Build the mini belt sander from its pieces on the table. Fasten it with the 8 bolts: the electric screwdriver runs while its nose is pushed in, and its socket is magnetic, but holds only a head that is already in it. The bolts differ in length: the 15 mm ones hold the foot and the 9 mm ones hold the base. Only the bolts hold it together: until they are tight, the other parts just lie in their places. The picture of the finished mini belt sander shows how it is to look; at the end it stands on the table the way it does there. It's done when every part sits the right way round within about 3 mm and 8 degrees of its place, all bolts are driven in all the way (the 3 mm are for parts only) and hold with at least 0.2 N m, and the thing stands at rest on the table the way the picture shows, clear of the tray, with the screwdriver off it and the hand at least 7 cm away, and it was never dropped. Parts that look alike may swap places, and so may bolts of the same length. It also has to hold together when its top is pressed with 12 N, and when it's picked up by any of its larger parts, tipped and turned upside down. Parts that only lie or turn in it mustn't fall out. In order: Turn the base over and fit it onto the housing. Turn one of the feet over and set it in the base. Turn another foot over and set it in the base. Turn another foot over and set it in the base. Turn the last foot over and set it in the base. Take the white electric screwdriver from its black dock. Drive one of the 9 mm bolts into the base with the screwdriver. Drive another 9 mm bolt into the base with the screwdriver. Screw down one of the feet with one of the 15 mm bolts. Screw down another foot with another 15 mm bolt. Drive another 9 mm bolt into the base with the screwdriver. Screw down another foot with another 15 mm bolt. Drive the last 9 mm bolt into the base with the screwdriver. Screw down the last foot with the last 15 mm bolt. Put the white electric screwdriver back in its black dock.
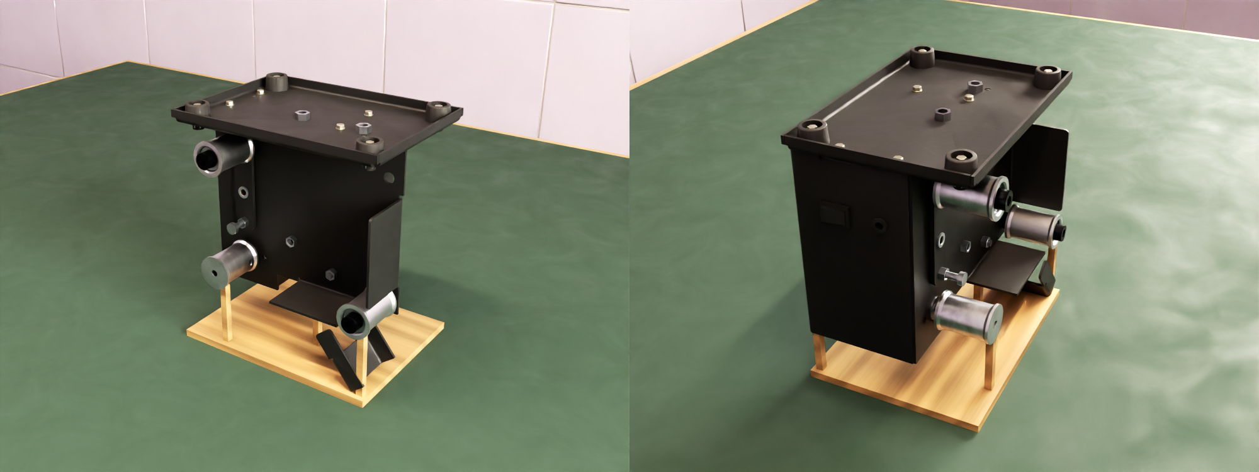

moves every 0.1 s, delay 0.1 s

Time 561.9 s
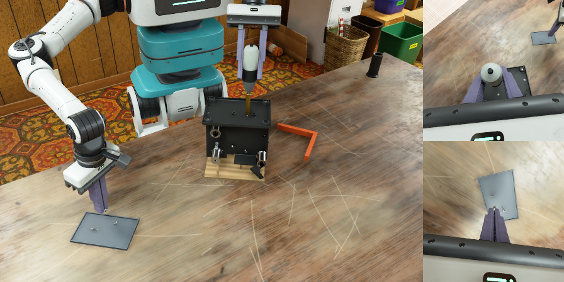C538 R437685419496600504448501415002e395611473 L528622468494581442401500512037e597582543

R529484512494499487500
R530484512494499486500
R530484512494498487500
R529483511494498487500
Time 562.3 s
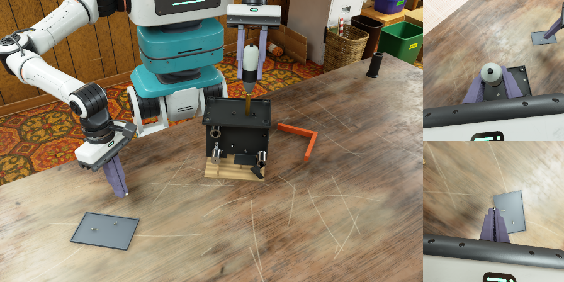C538 R452676425518598493451502413002e383610479 L528623468494581442401500512037e597582543

R529483511494499487500
R529483511493499487500
R529482511493498487500
R529482513494498487500e488497508
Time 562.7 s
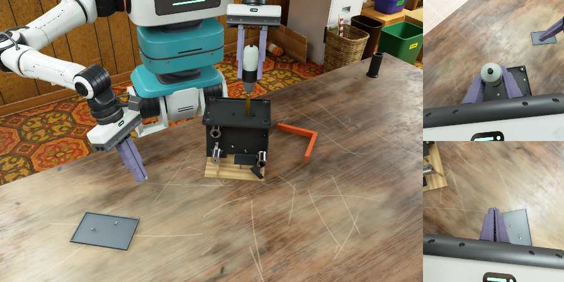C538 R465669431536592483453502412002e378610482 L528623468494581442401500512037e597582543

R529482513494498487500
R530482512493498487500
R529483512493498487500 L500505500
R528481513493499486500
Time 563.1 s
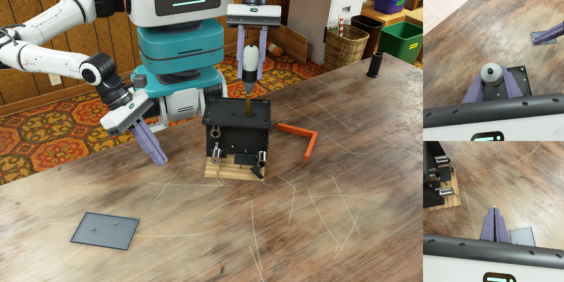C538 R478660436554580475456502410002e374610485 L528623468494581442401500512037e597582543

R527480514494499487500
R528481513494498487500
R528481512493498487500 L500505499
R527481512493498487500
